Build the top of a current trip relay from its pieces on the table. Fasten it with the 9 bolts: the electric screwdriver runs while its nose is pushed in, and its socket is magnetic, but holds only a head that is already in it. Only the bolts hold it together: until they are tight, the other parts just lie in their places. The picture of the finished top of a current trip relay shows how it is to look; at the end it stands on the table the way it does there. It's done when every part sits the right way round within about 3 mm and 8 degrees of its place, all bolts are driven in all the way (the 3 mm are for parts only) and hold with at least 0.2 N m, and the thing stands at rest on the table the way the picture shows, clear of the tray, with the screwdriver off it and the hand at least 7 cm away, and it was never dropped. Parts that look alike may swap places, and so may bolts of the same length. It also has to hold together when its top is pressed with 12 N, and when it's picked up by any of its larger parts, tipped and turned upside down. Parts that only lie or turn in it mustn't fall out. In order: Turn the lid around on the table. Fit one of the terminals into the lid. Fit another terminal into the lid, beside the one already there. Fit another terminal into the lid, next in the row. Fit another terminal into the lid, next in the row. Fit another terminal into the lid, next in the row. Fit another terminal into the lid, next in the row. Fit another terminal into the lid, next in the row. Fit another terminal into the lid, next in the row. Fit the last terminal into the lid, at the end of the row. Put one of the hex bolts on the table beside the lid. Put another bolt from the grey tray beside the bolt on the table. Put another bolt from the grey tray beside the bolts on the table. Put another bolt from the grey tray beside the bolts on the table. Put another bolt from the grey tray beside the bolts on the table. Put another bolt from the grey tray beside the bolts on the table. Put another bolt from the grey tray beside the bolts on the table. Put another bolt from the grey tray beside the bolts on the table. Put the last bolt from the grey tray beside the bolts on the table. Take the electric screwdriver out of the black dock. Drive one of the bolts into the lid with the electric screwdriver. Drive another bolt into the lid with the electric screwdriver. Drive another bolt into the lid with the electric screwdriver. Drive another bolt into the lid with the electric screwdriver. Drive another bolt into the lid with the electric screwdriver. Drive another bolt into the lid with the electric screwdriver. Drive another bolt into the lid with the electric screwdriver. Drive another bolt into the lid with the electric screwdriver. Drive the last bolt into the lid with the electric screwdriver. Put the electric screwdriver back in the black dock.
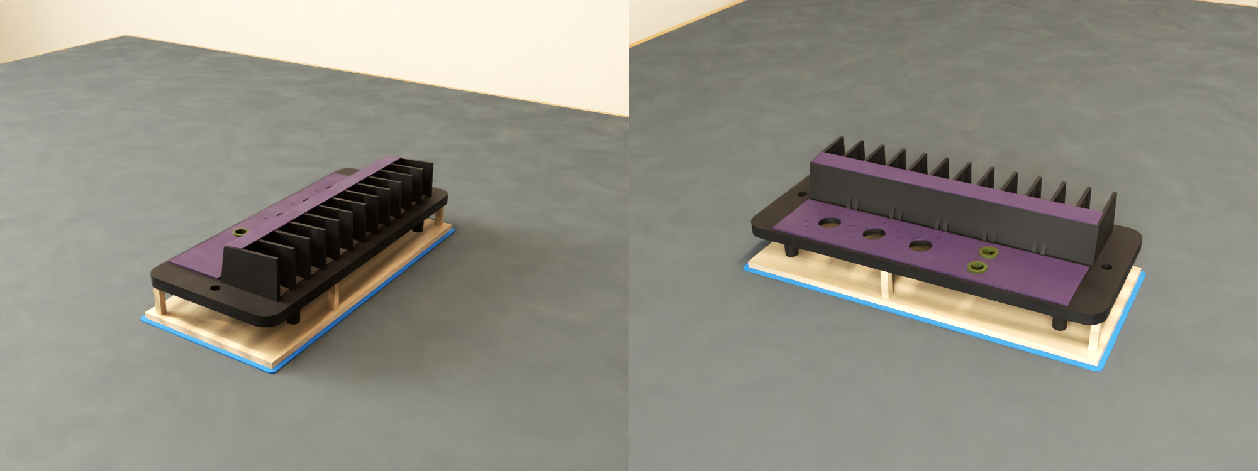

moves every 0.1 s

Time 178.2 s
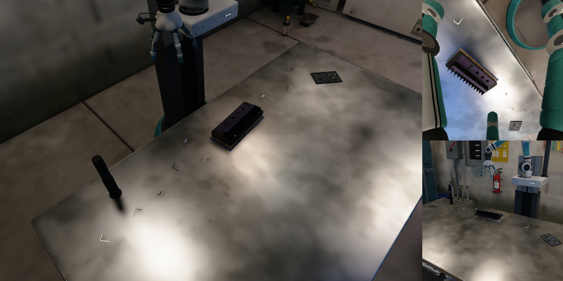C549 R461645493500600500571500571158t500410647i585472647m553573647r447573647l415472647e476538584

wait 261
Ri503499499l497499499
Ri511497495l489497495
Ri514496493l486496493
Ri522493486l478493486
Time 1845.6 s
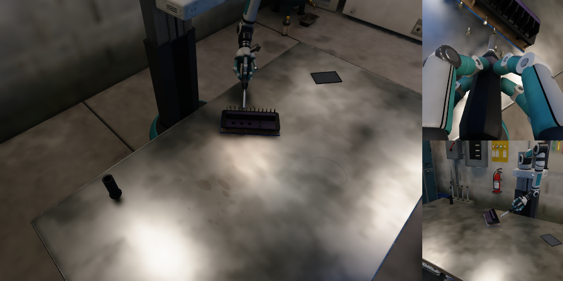C549 R540715540497556417406526521026t500478643i515495643m504517642r481515644l475489645e551579591

R498499500t497524484
Rt497524484
Rt497524484
Rt497524484
Rt497524484
Rt497524484
Rt497524484
Rt497524484
Rt497524484
Rt497524484
Rt497524484
Rt497524484
Rt497524484
Rt497524484
Rt497524484
Rt497524484
Rt497524484
Rt497524484
Rt497524484
Rt497524484
Rt497524484
Rt497524484
Rt497524484
Rt497524484
Rt497524484
Rt497524484
Rt497524484
Rt497524484
Rt497524484
Rt497524484
Rt497524484
Rt497524484
Rt497524484
Rt497524484
Rt497524484
Rt497524484
Rt497524484
Rt497524484
Rt497524484
Rt497524484
Rt497524484
Rt497524484i474508480
Rt497524484
Rt497524484
Rt497524484
Rt497524484
Rt497524484
Rt497524484
Rt497524484
Rt497524484m491474481
Rt497524484
Rt497524484r521466469
Rt497524484
Rt497524484
Rt497524484
Rt497524484
Rt497524484
Rt497524484
Rt497524484
Rt497524484
Rt497524484
Rt497524484
Rt497524484
Rt497524484
Rt497524484
Rt497524484
Rt497524484
Rt497524484
Rt497524484
Rt497524484
Rt497524484
Rt497524484
Rt497524484
Rt497524484
Rt497524484
Rt497524484
Rt497524484
Rt497523484
Rt497523484
Rt497524484
Rt497524485
Rt497524485
Rt497524484m490475481
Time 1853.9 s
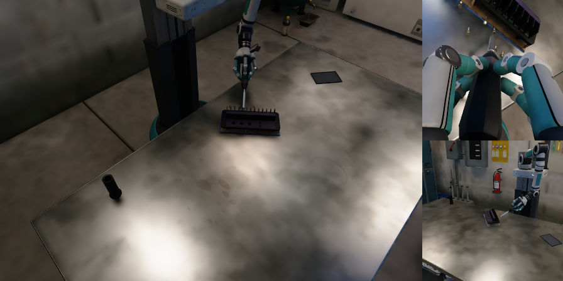C549 R540715540497556417406526521026t500478643i515495643m504517642r481515644l475489645e551579591

Rt497524485
Rt497524485
Rt497524484
Rt497524484
Rt497524484
Rt497524484
Rt497524484
Rt497524484
Rt497524484
Rt497524484
Rt497524484
Rt497524484
Rt497524484
Rt497524484
Rt497524484
Rt497524484
Rt497524484
Rt497524484
Rt497524484
Rt497524484
Rt497524484
Rt497524484
Rt497524484
Rt497524484
Rt497524484
Rt497524484
Rt497524484
Rt497524484
Rt497524484m491475482
Rt497524484
Rt497524484
Rt497524484
Rt497524484
Rt497524484
Rt497524484
Rt497524484
Rt497524484
R495498498500497500500t497524484
R488498495500493500500t497524484
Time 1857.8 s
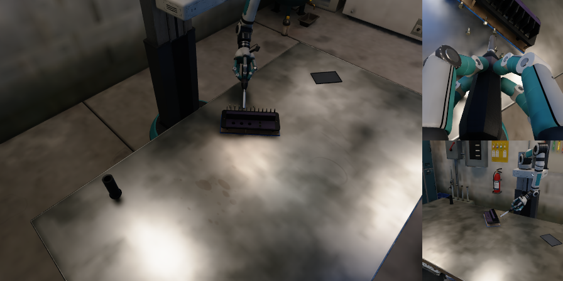C549 R539715539500556417405526518026t500478643i515495643m505517642r481515644l475489645e551579590

R481498490501488500500t497524484
R477498488501484499500t497524484
R480499489501486499500t497524484
R488500492501491499500t497524484r521466468
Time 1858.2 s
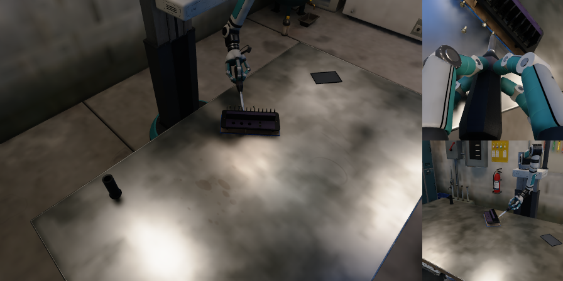C549 R532715535514558420403526501026t500478643i515495643m505517642r481515644l475489645e551582580

R496500495t497524484
R498499497500498500500t497524484r521466469
Rt497524484
Rt497524484
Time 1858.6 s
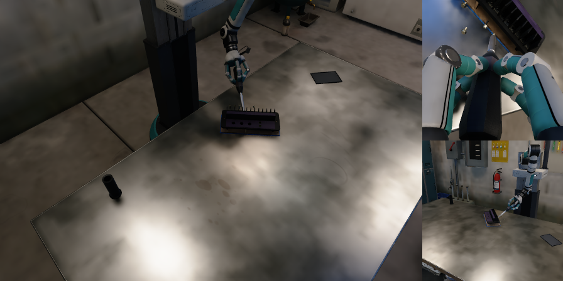C549 R532716533518558421404526497026t500478643i515495643m505517642r481515644l475489645e550582575

R499499500t497524484
Rt497524484
Rt497524484
Rt497524484l538517468
Rt497524484
R497500500t497524484
R497501500t497524484
R498501499t497524484
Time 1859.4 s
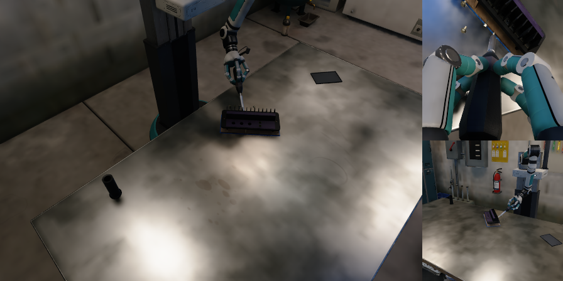C549 R531716533518558421404526497026t500478643i515495643m505517642r481515644l475489645e550583575

R499500499t497524484
R498500499t497524484
R498500499t497524484
R499500499t497524484
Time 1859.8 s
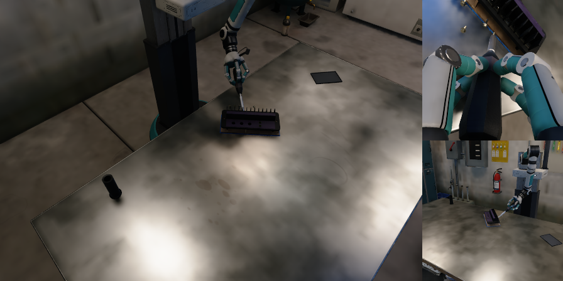C549 R531717533518558421404526497026t500478643i515495643m505517642r481515644l475489645e550584574

Rt497524484
R499500498t497524484l538518468
Rt497524484
R499499499t497524484i474508481
Rt497524484
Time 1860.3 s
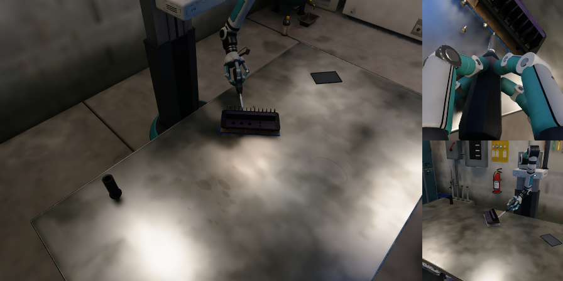C549 R531717533518558421404526497026t500478643i515495643m505517642r481515644l475489645e550584574

Rt497524484
R499500498t497524484
Rt497524484
R499499499t497524484
Rt497524484
Rt497524484
Rt497524484
Rt497524484
Rt497524484
Rt497524484
Rt497524484
Rt497524484
Rt497524484
Rt497524484
Rt497524484
Rt497524484
Rt497524484
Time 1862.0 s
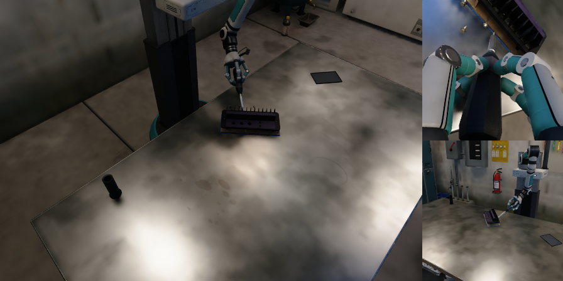C549 R531717533518558421404526497026t500478643i515495643m505517642r481515644l475489645e550584574

Rt497524484
Rt497524484
Rt497524484m490475482
Rt497524484
Rt497524484l538517468
Rt497524484
Rt497524484
Rt497524484
Rt497524484
Rt497524484
Rt497524484
Rt497524484
Rt497524484
Rt497524484
Rt497524484
Rt497524484
Rt497524484
Rt497524484
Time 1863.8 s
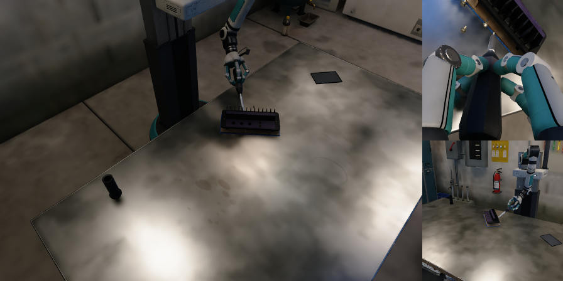C549 R531717533518558421404526497026t500478643i515495643m504517642r481515644l475489645e550584574

Rt497524484
Rt497524484
Rt497524484l538518468
Rt497524484
Rt497524484
Rt497524484
Rt497524484
Rt497524484
Rt497524484
Rt497524484
Rt497524484
Rt497524484
Rt497524484
R500500499t497524484
Rt497524484
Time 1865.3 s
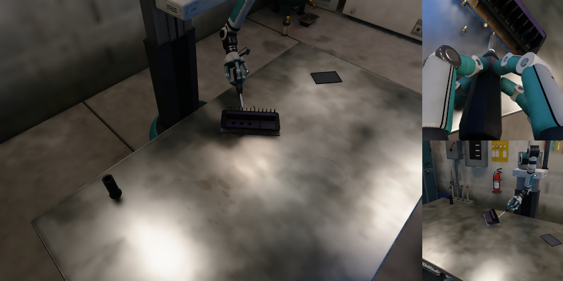C549 R531717533518558421404526497026t500478643i515495643m504517642r481515644l475489645e550584574

R501499500t497524484r521467469
R501499500t497524484
Rt497524484
R501499500t497524484r521466469
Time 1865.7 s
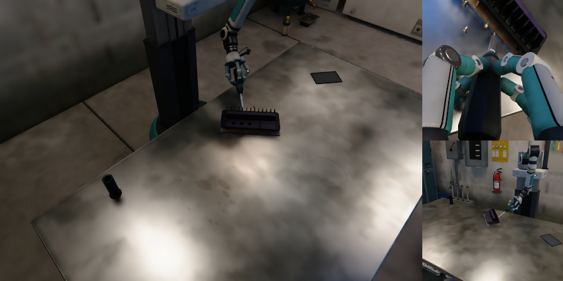C549 R532717533518558420404526497026t500478643i515495643m504517642r481515644l475489645e550584575

Rt497524484
R501499500t497524484
Rt497524483r521467469
Rt497524483
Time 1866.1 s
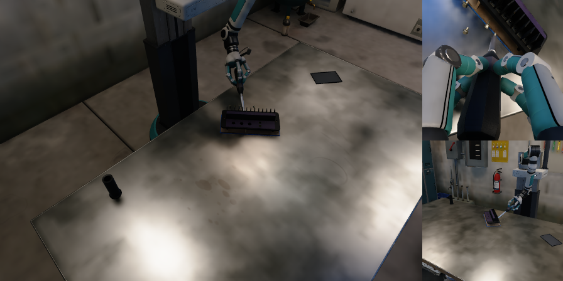C549 R533717533518558420404526498026t500478643i515495643m504517642r481515644l475489645e550584575

R499497500t497524483m491475482
R498495501t497524483
R497494503t497524484
R497495505t497524484
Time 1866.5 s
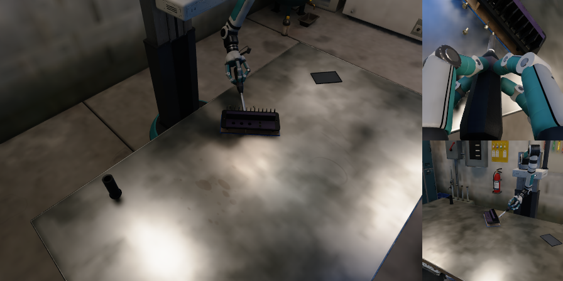C549 R532716533518558421404526497026t500478643i515495643m505517642r481515644l475489645e550583576

R497497508t497524484
R497498510499501500500t497524484
R497498510t497524484
R497497510499500499500t497524484
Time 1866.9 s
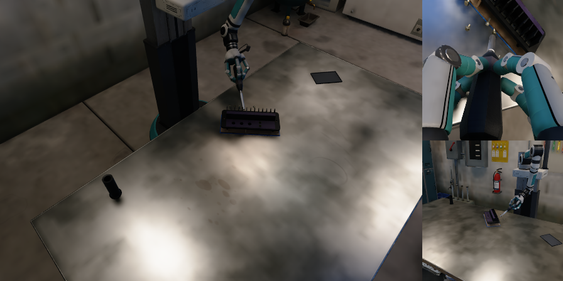C549 R532715537517557420404526498026t500478643i515495643m505517642r481515644l475489645e552583582

R497497507t497524484m490475482
R498498504t497524484
Rt497524484
Rt497524484
Rt497524484
Rt497524484
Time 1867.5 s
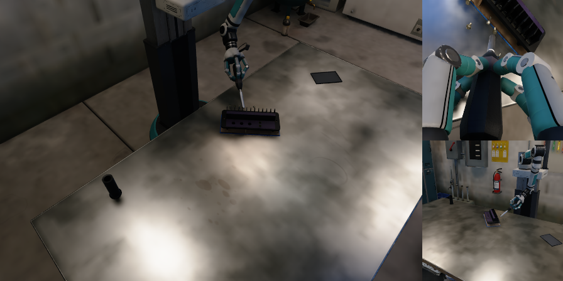C549 R531715539518557420404527497026t500478643i515495643m505517642r481515644l475489645e552583585

Rt497524484
Rt497524484
Rt497524484
Rt497524484i474508480
Rt497524484
Rt497524484
Rt497524484
Rt497524484
Rt497524484
Rt497524484
Rt497524484
Rt497524484
Rt497524484
Rt497524484
Rt497524484
Rt497524484
Rt497524484
Rt497524484
Rt497524484m490475481
Rt497524484
Rt497524484
Rt497524484
Rt497524484
Rt497524484
Rt497524484
Rt497524484
Rt497524484
Rt497524484
Rt497524484
Rt497524484
Rt497524484
Rt497524484
Rt497524484
Rt497524484
Rt497524484
Rt497524484
Rt497524484
Rt497524484
Rt497524484
Rt497524484
Rt497524484
Rt497524484
Rt497524484
R499498500t497524484
R501496499502502500500t497524484
R504493497504505499500t497524484
R507489495506508498500t497524484
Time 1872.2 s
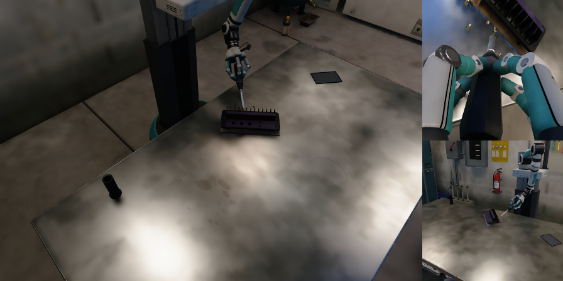C549 R532714539516559421404527501026t500478643i515495643m505517642r481515644l475489645e551579584

R510485493508511497500t497524484
R512483491511513496500t497524484
R513483489512514495500t497524484
R512485489511514496500t497524484
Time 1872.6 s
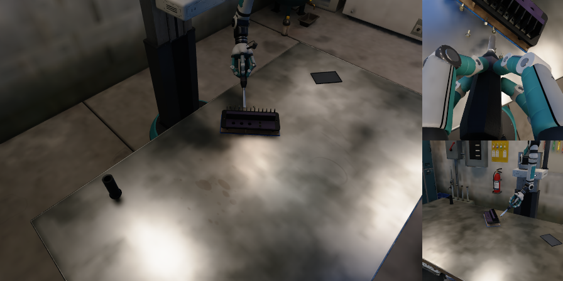C549 R537708535505570428407530523026t500478643i515495643m505517642r481515644l475489645e542563578

R510486490509512497500t497524484
R507489493507509498500t497524484l538517467
R504492495504505498500t497524484
R501495498502502498500t497524484
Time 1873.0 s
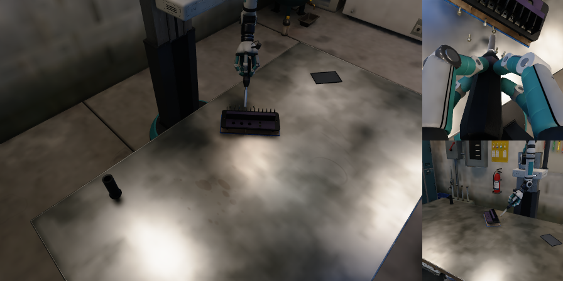C549 R541704532498577436413530539026t500478643i515495643m505517642r481515644l475489645e536555574

Rt497524484
R499498500500500500500t497524485
Rt497524484
Rt497524484
Rt497524484
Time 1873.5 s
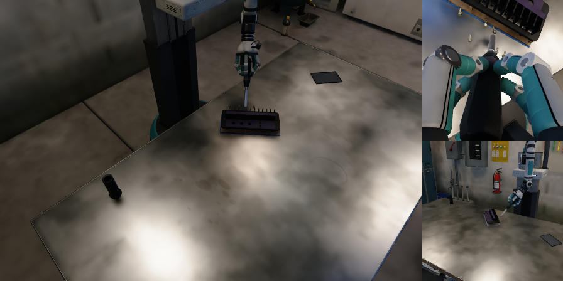C549 R541704532498577436413530539026t500478643i515495643m505517642r481515644l475489645e535554574

Rt497524485r521466469
Rt497524485
Rt497524484
Rt497524484l538517468
Rt497524484
Rt497524484
Rt497524484
Rt497524484
Rt497524484
Rt497524484
Rt497524484
Rt497524484
Rt497524484
Rt497524484
Rt497524484
Rt497524484
Rt497524484
Rt497524484
Rt497524484
Rt497524484
Rt497524484
Rt497524484
Rt497524484
Rt497524484
Rt497524484
Rt497524484
Rt497524484
Rt497524484l538518468
Rt497524484
Rt497524484
Rt497524484
Rt497524484
Rt497524484
Rt497524484
Rt497524484
Rt497524484
Rt497524484
Rt497524484
R498499500t497524484
R496499498t497524484
R494500495t497524484
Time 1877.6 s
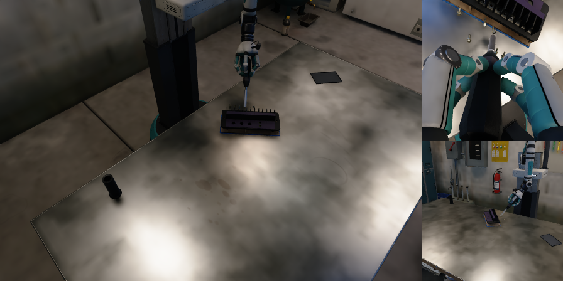C549 R540704531498577436413530539026t500478643i515495643m505517642r481515644l475489645e535554574

R492501492t497524484
R491502490t497524484
R491502489t497524484
R492502489t497524484
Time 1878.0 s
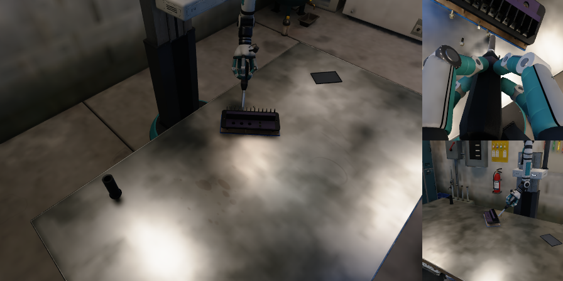C549 R538706527498577437413530539026t500478643i515495643m505517642r481515644l475489645e534556569

R494502490t497524484
R496503493t497524484
R498505496t497524484
R498505499t497524484
